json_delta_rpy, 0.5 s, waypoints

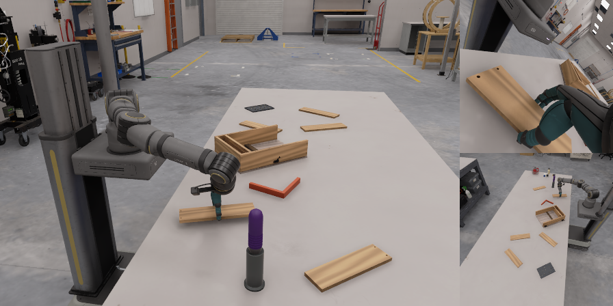R 443 -246 30, 1 0 -100, -30 95 0, 56, tips 13 6 104, 18 74 105, 3 75 105. Base. Camera 643 -1135 607, -16 90 -40, 98 17 -1

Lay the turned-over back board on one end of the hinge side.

{"arm": {"position": {"x": -0.1, "y": 0.3, "z": 22.5}, "grip": 0.52, "thumb": {"thumb_x": 1.4, "thumb_y": 20.0, "thumb_z": -2.0}, "index": {"index_x": -0.5, "index_y": -12.9, "index_z": 0.0}, "middle": {"middle_x": 0.0, "middle_y": -7.0, "middle_z": 0.0}}}
